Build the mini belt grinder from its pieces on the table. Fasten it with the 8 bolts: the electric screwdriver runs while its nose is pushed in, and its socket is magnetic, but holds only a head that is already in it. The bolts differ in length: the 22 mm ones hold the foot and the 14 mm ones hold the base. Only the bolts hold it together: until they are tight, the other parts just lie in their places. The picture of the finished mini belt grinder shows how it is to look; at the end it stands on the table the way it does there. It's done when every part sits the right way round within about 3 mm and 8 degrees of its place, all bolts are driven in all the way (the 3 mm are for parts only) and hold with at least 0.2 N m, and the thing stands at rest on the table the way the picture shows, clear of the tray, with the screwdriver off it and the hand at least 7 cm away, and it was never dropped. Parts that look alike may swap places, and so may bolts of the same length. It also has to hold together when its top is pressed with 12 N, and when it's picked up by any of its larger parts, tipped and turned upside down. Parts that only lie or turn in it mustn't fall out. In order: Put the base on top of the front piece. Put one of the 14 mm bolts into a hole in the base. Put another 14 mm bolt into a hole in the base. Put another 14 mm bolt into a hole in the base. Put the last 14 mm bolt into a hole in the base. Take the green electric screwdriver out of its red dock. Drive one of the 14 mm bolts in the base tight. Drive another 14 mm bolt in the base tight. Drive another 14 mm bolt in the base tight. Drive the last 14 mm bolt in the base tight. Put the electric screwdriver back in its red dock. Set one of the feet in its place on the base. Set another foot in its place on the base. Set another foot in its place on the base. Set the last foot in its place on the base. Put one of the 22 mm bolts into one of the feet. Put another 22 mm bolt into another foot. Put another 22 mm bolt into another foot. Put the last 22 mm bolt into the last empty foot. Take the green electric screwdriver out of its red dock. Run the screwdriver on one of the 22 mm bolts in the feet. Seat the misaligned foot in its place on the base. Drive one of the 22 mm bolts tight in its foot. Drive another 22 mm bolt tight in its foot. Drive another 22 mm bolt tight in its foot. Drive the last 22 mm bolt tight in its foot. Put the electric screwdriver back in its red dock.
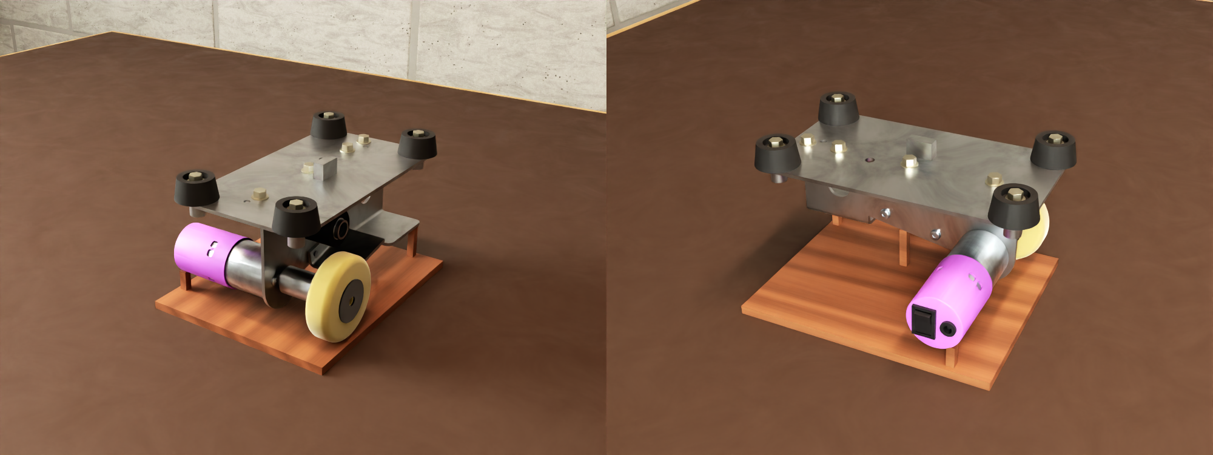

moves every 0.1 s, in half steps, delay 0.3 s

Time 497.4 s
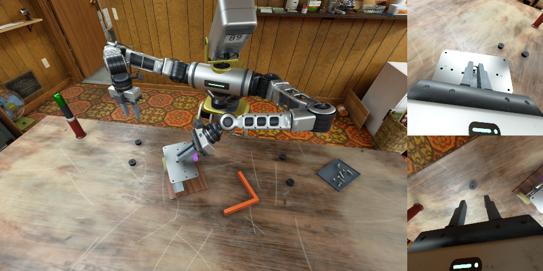C543 R426618407500600500595500468041e397577471 L478631361421555472472508596011e594593375

L503500496500500502500
L504500499
L502500502
L497500504
L498502502
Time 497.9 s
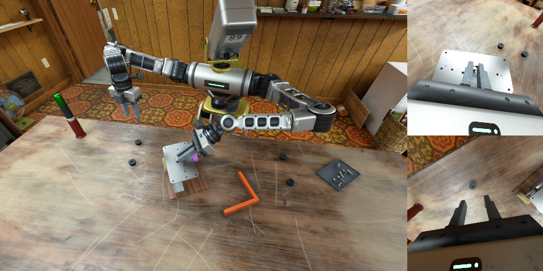C543 R426618407500600500595500468041e397577471 L478631361421554473472508596011e594593375

L498504500
L500504498
hold
hold
hold
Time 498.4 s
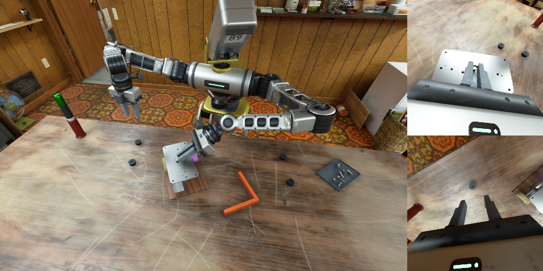C543 R426618407500600500595500468041e397577471 L478631361421554472472508596011e594594375

hold
hold
L500500498500500500515
L500500498500500500507
hold
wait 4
